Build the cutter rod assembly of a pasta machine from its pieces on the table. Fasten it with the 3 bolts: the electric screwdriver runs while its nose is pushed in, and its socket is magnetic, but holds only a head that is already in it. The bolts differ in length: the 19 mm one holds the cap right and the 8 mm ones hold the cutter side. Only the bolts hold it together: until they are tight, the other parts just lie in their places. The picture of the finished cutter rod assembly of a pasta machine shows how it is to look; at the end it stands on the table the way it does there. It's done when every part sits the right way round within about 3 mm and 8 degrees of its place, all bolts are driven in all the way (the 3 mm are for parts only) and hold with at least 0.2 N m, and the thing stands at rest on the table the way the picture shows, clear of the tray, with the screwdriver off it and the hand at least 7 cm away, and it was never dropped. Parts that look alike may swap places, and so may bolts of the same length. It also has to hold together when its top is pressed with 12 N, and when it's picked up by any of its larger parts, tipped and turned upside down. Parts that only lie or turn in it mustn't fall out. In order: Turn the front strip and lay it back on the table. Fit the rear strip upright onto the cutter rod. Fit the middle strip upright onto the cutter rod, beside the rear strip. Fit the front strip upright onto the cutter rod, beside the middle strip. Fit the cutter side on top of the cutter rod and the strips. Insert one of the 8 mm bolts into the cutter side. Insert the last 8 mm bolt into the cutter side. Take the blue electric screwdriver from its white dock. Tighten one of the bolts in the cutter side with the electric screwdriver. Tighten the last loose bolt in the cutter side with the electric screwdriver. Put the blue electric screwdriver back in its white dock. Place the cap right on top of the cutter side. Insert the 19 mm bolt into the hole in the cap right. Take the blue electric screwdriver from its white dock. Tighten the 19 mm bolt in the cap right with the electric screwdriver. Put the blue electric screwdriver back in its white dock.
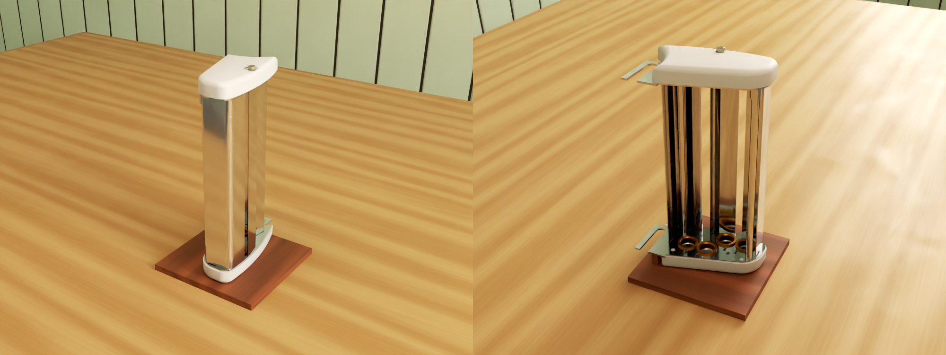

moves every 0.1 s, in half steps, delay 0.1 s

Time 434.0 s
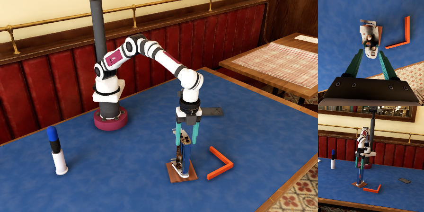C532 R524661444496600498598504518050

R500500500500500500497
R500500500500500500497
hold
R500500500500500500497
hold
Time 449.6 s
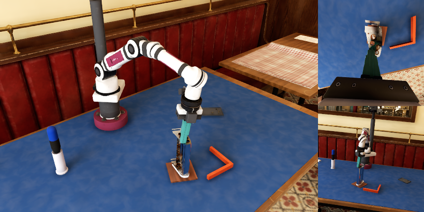C532 R522659443487599496597513518000

hold
hold
R500504500
R500506500
hold
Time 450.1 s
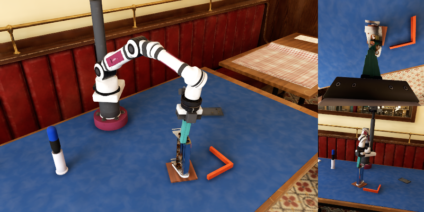C532 R522659443487599496598513518000

R498508501
hold
hold
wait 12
R500502500
R500498500
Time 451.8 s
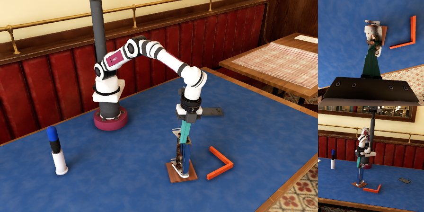C532 R522659443488599496598513518000

R500492500
R498486501
R500484514499500496500
R501486531501500490500
R501486542503500486500
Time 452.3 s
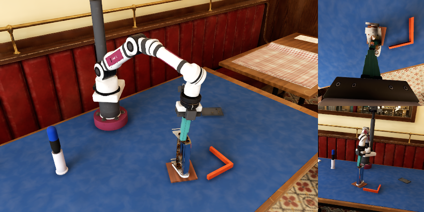C532 R522656445490599496598511518000

R502486544505500485540
R502488532504500488540
R500490514501500494540
R499494503502500499540
hold
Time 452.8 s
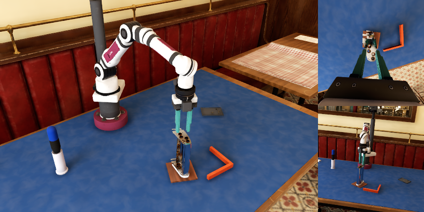C532 R522653452499600497598502518035

hold
hold
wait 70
R500498500
R502488503500502500500
R505474508500504500500
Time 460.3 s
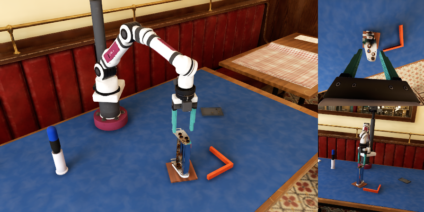C532 R522653452499600498598502518054

R519482533499514503500
R537500564502526506461
R548520588502534506500
R550532594503536505500
R547536594502538503500
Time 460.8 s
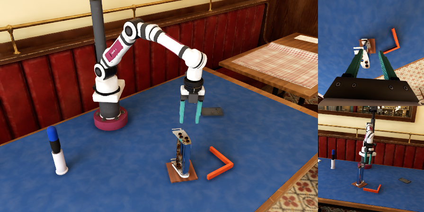C532 R530653466495600499600505499041

R547538594501538504500
R547540594499538503500
R547544594501538502500
R545546595500538500500
R544548593500538500500
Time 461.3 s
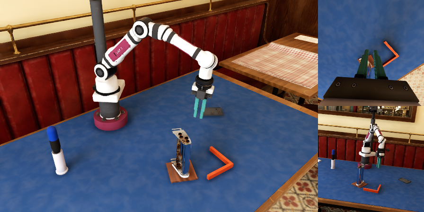C532 R542663490492600501594508466015

R544548593499538498500
R546546592501538497500
R546544592501538497500
R548544591499538498500
R549544592499538498500
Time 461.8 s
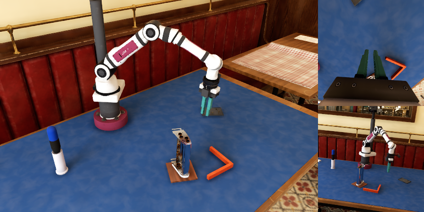C532 R553675514492600502577507436015

R550544594499538498500
R548542595499538498500
R544540596498538497500
R541540595498538494500
R541540595498540494500
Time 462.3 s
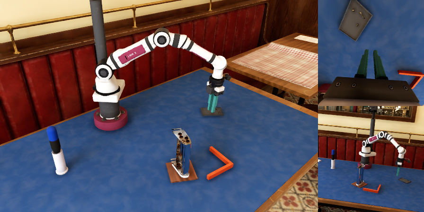C532 R564686539493600501551505414015

R537538588498536494500
R530536578498532494500
R520536556500522493500
R511534528
R507524510
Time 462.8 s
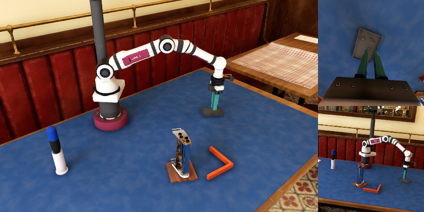C532 R571695558497600501527501404015

R502510503502500499500
R500502500
hold
hold
hold
hold
